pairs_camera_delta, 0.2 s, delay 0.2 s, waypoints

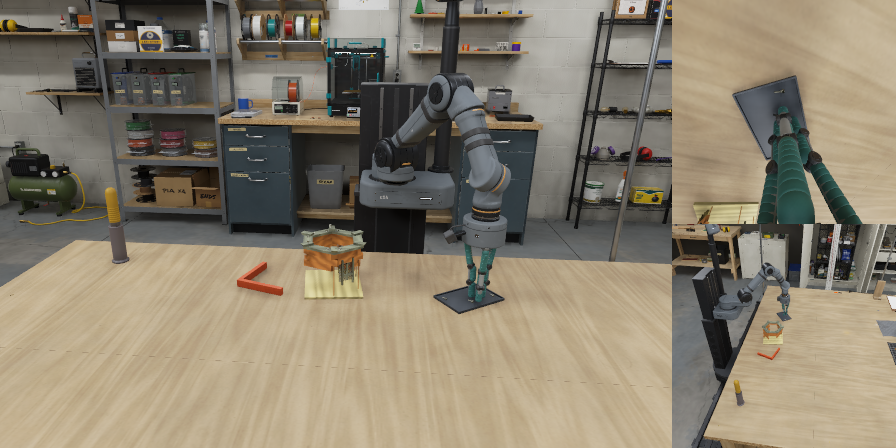R 352 173 1250, 0 95 33, 83 18 -53, 14. Base. Camera 595, 0 -94 -33

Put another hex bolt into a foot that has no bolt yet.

position x=+0 y=+6 z=+2 rotation rx=+0.5 ry=-0.5 rz=-0.2 grip=-1 | base forward=+0 left=+1 turn_left=+0.0
